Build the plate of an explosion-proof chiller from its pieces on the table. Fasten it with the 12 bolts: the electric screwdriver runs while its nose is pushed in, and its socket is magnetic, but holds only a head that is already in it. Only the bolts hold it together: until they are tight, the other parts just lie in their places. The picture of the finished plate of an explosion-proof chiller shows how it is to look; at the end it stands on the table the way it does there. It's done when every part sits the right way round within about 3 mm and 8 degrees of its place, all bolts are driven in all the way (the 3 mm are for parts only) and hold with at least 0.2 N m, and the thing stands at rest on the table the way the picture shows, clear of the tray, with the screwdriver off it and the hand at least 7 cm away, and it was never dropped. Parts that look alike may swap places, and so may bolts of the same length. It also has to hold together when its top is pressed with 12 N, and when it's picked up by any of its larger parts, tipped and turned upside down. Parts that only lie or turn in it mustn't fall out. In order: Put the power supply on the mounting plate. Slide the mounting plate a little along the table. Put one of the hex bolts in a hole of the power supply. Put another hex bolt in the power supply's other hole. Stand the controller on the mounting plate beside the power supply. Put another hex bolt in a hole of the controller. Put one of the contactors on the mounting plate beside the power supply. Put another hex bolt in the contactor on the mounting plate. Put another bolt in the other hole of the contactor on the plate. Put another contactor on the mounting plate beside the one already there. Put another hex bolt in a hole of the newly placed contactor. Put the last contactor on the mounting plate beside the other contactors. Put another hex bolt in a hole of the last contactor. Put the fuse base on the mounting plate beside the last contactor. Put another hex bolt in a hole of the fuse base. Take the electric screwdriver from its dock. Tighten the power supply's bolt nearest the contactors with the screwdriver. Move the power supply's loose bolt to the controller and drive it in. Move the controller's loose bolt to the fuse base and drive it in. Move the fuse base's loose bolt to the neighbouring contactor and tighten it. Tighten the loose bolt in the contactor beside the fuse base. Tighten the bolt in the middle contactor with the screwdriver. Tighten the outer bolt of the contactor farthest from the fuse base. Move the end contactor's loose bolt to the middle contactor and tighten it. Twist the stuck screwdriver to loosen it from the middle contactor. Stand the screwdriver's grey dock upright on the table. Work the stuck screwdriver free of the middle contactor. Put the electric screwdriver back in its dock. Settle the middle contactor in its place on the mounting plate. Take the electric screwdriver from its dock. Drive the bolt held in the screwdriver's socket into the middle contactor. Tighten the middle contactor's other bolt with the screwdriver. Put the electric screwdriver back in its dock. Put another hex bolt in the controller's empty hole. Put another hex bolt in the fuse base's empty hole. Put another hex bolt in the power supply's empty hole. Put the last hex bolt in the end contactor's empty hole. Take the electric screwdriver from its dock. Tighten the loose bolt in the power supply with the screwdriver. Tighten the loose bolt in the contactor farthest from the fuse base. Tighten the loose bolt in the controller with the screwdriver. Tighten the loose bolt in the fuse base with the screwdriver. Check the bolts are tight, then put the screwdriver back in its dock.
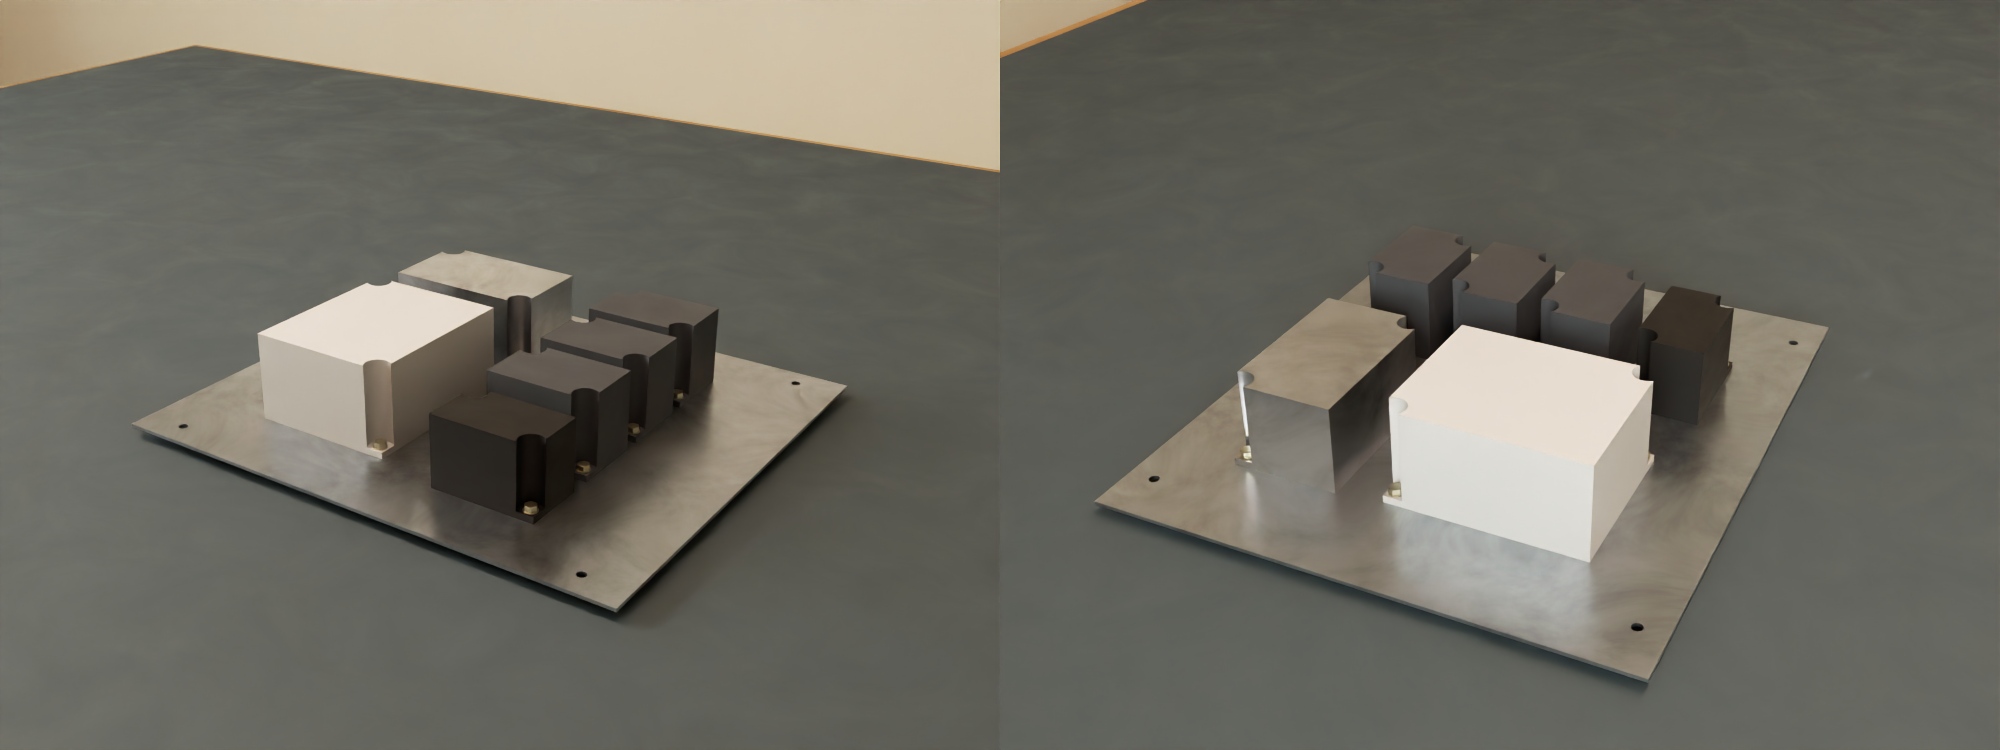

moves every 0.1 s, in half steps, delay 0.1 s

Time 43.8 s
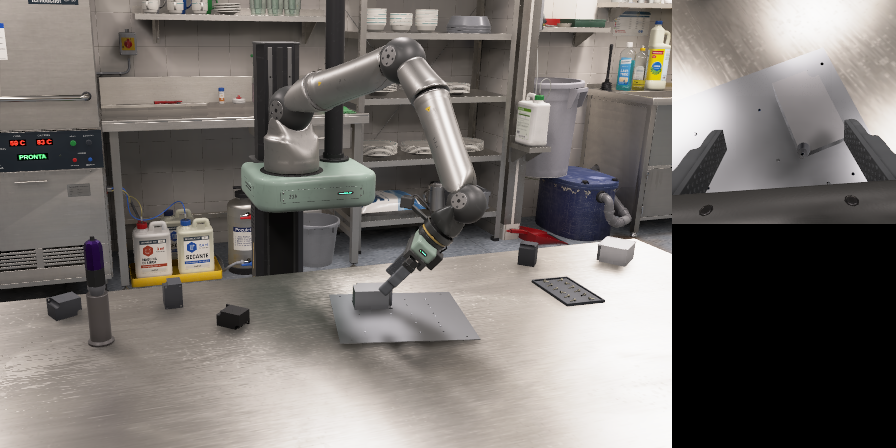C517 R530635582441579516524498597100e536525631

R532510444487556472500
R533510443484556472500
R532510442481556474500
R529510439478556477500
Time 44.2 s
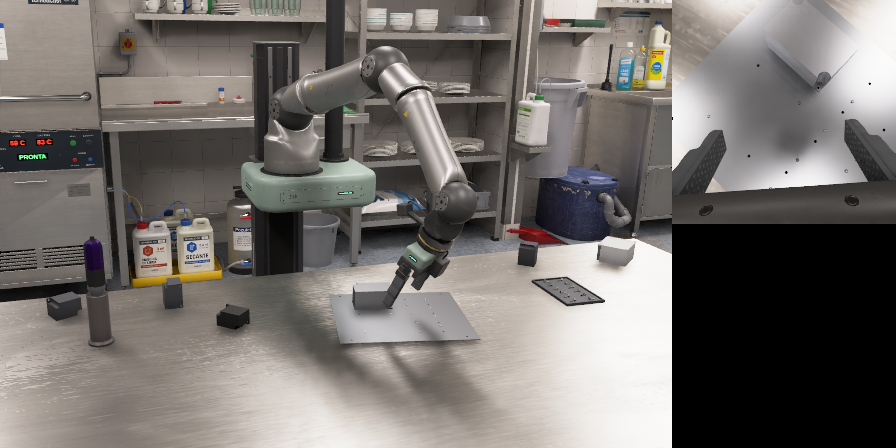C517 R537637569469591526562499578100e526530620

R531510437475556479500
R530508436473556481500
R528508434471556485500e495506494
R522508439473552489500
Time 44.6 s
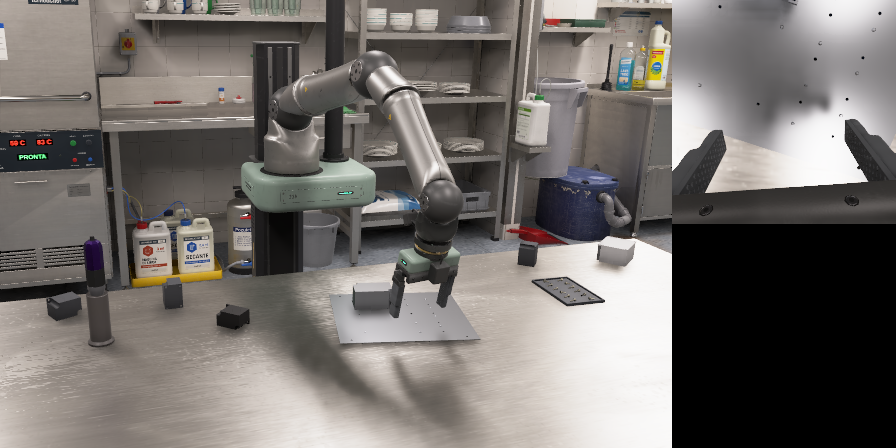C517 R544638554493598516589499545100e521532615

R519508445475546492500
R511506457479536494500
R508504472486522496500
R504500486492512499500
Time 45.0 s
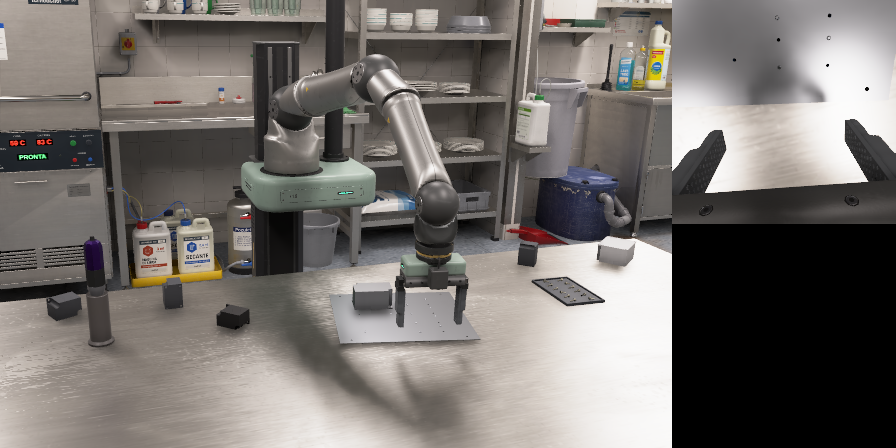C517 R548639542501600500599499514100e522534615

R502500496
hold
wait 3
R500502500
R498508501
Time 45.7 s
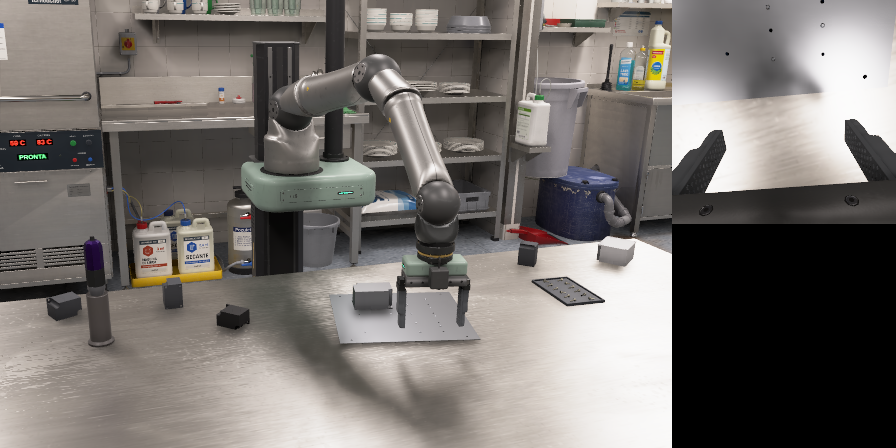C517 R548639541501600498599499512100e522534616

R500516503
R500526503
R500534503
R497534503
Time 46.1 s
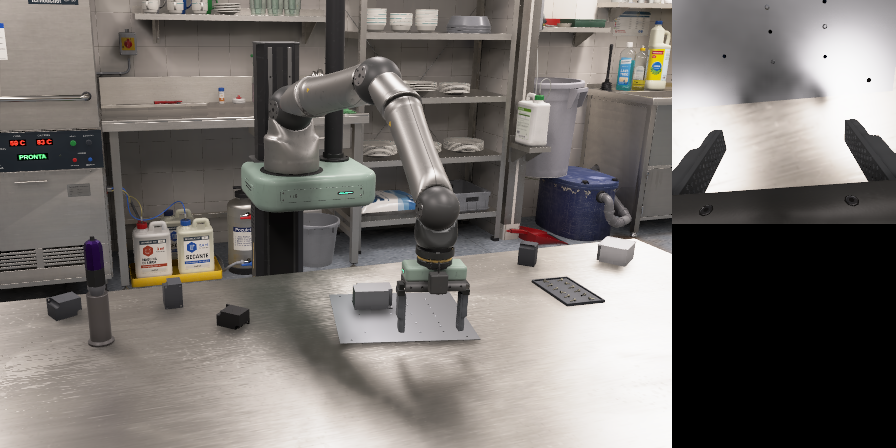C517 R548644542501600498599500512100e522537615

R497530503
R498524504
R500516506
R501508507
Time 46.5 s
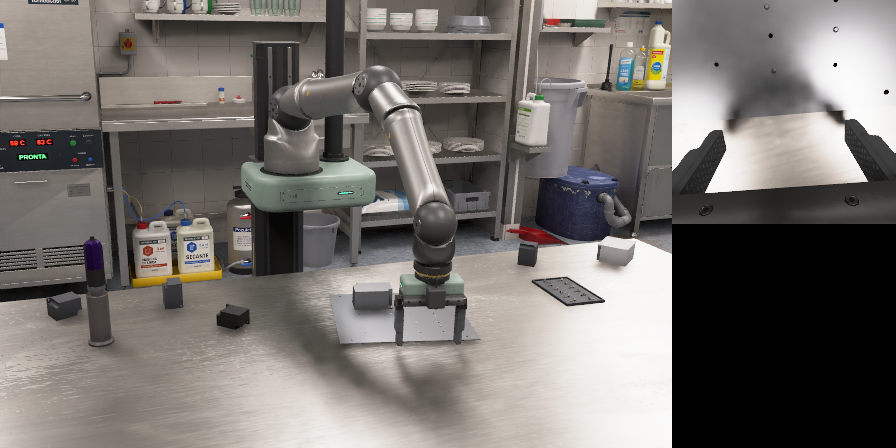C517 R547649542501600498599499512100e522539614

R499504508
R496502511
R494500515
R494500521
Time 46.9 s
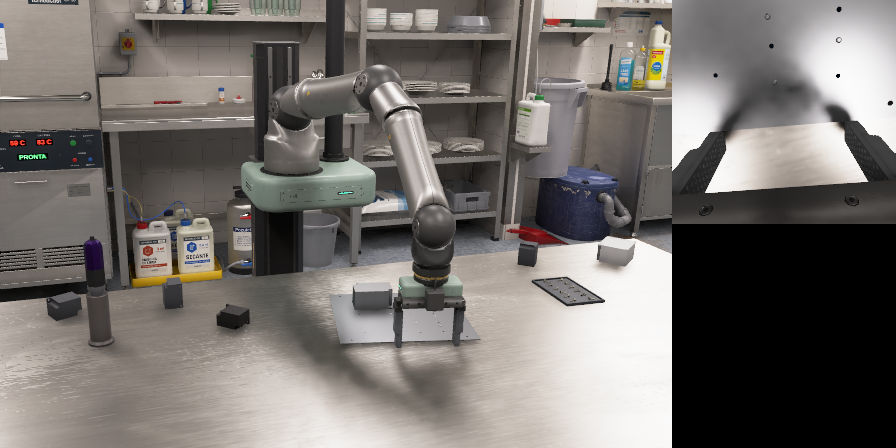C517 R547651544501600498599499512100e523539615

R490500532
R485500544
R482498547
R483500545
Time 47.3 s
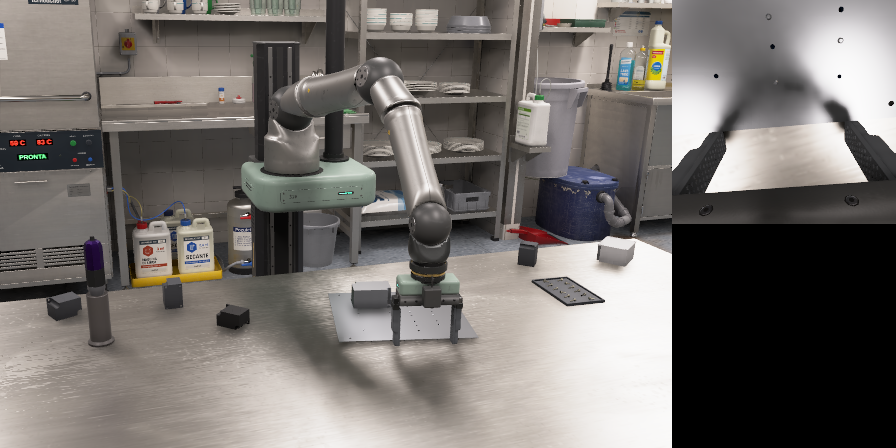C517 R546650546502600495599499512100e523534616

R486502546
R486502546
R486502546
R488502542
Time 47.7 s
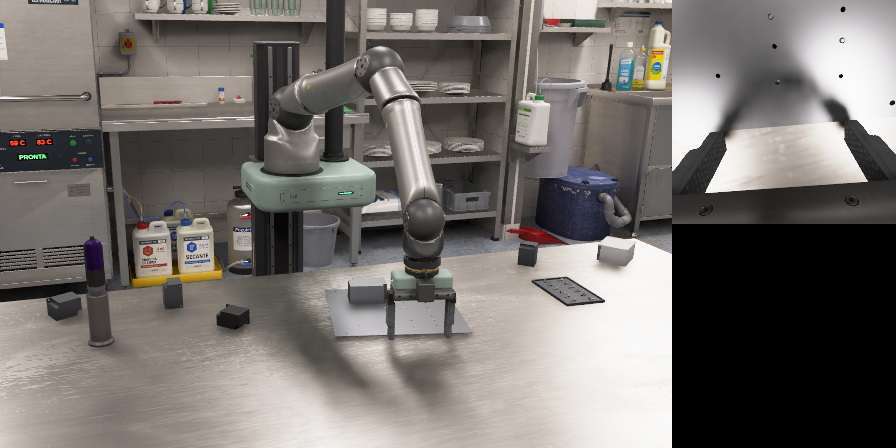C517 R544650552502600494599499512100e523528618

R491502539
hold
R497500524
R499498514
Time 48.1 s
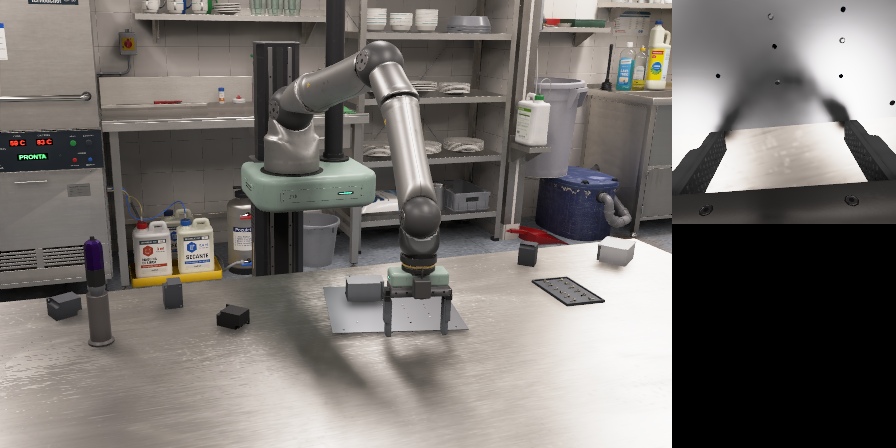C517 R543650555502600494599499512100e523527619

R502496506
R505494496
R506494492
R502496490
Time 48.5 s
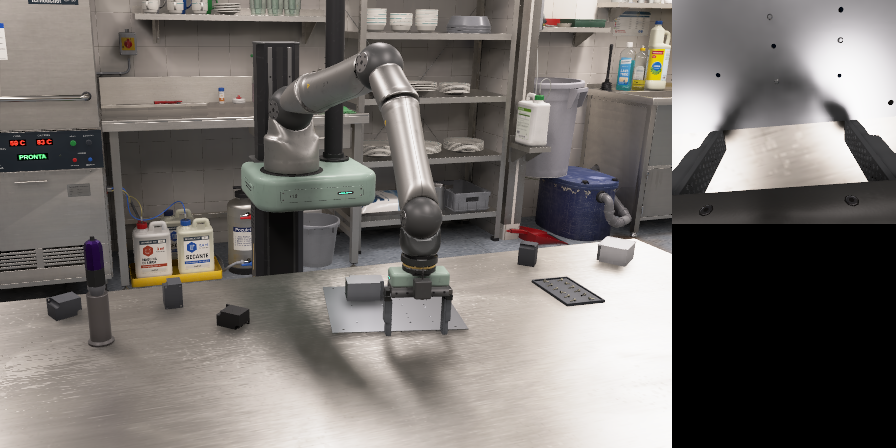C517 R543650555501600497599499512100e523528618

R502500493
R502500496
hold
hold
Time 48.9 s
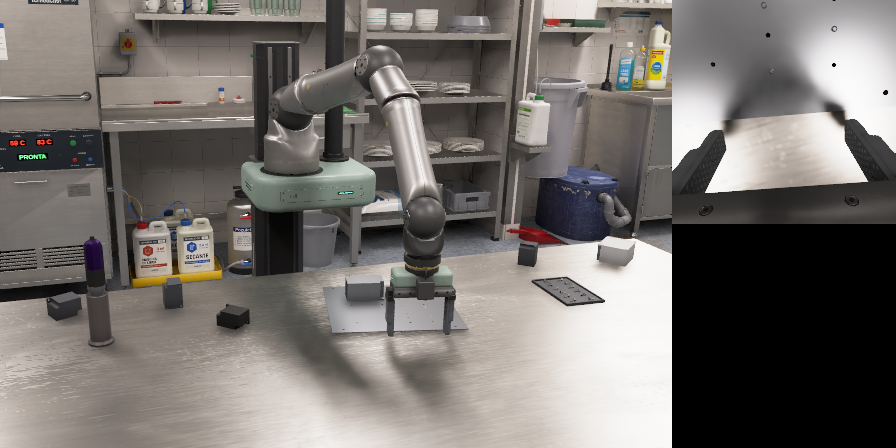C517 R544649553501600498599499512100e523529618

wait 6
R500498500
R500488500
R500474503
R496456511503500500500e500466516
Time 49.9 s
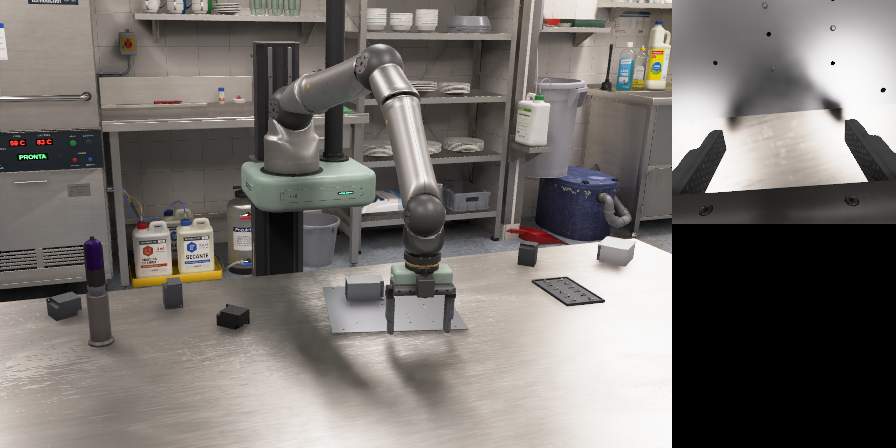C517 R544647553501600498599499512100e523529618

R492438522506500500500
R488426536508500501500
R484420550511500501510
R481418561514500501500
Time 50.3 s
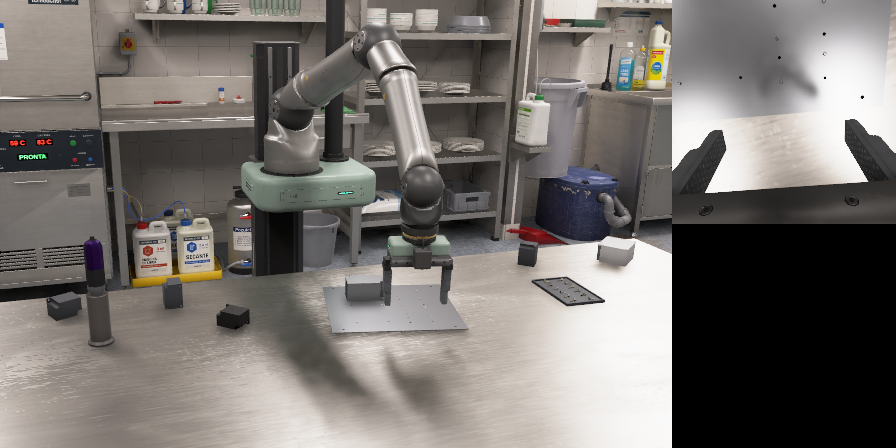C517 R542633560501600503599499512100e522518623

R477418569515500503500
R476420570517500501500
R479422568517500501500
R481428561515500503500
